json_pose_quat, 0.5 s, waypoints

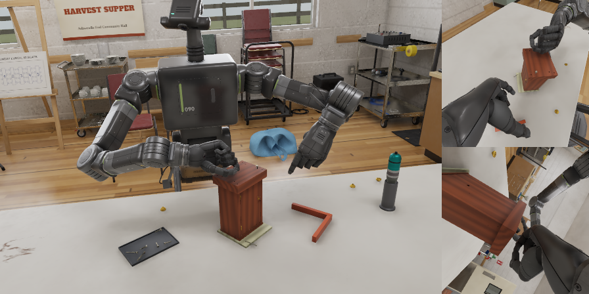R 523 59 225, 70 69 -19, -71 71 -2, 0, tips 18 42 106, 19 52 107, 7 45 63, -10 43 56, -22 42 51. L 457 246 207, -55 -20 -81, -72 60 35, 57, tips 15 4 125, 15 -91 125, 6 -44 75, -10 -40 66, -21 -39 60. Base. Camera 1331 -71 654, -91 10 -40, 13 99 -5
{"right": {"position": [0.523, 0.059, 0.225], "rotation": [0.591, -0.303, 0.710, 0.235], "gripper": 0.000, "thumb": [0.018, 0.042, 0.106], "index": [0.019, 0.052, 0.107], "middle": [0.007, 0.045, 0.063], "ring": [-0.010, 0.043, 0.056], "little": [-0.022, 0.042, 0.051]}, "left": {"position": [0.457, 0.246, 0.207], "rotation": [0.305, 0.445, -0.841, -0.044], "gripper": 0.057, "thumb": [0.015, 0.004, 0.125], "index": [0.015, -0.091, 0.125], "middle": [0.006, -0.044, 0.075], "ring": [-0.010, -0.040, 0.066], "little": [-0.021, -0.039, 0.060]}, "base": [0.000, 0.000, 0.000]}

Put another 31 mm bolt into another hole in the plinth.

{"right": {"position": [0.522, 0.059, 0.225], "rotation": [0.587, -0.302, 0.713, 0.235], "thumb": [0.018, 0.047, 0.103], "index": [0.020, 0.049, 0.105], "middle": [0.007, 0.046, 0.063], "ring": [-0.010, 0.044, 0.056], "little": [-0.021, 0.041, 0.051]}, "left": {"position": [0.485, 0.207, 0.149], "rotation": [0.283, 0.417, -0.864, -0.005], "gripper": 0.027, "thumb": [0.016, -0.016, 0.107], "index": [0.017, -0.069, 0.107]}, "base": [0.000, 0.001, -0.001]}
